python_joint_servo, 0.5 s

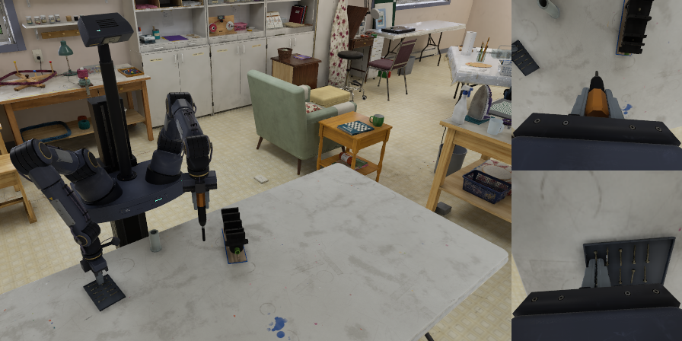R joints 21 47 3 117 -66 23 127, 380 -277 15, -1 0 -100, 99 12 -1, 2. L joints -30 50 -20 52 -4 85 -8, 586 62 336, 0 1 -100, 43 90 0, 28. Torso joints 550. Base. Camera 1550 -423 1081, -70 52 -50, 59 81 1
right.servo_j([0.363, 0.823, 0.053, 2.034, -1.157, 0.407, 2.220])
right.gripper.move(0.002)
left.servo_j([-0.526, 0.881, -0.349, 0.907, -0.073, 1.483, -0.147])
left.gripper.move(0.028)
torso.move(0.550)
base.move(0.000, 0.000, 0.000)

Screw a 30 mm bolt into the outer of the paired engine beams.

right.servo_j([0.385, 0.801, 0.080, 2.036, -1.127, 0.418, 2.185])
right.gripper.move(0.000)
left.servo_j([-0.521, 0.876, -0.349, 0.913, -0.075, 1.480, -0.153])
left.gripper.move(0.000)
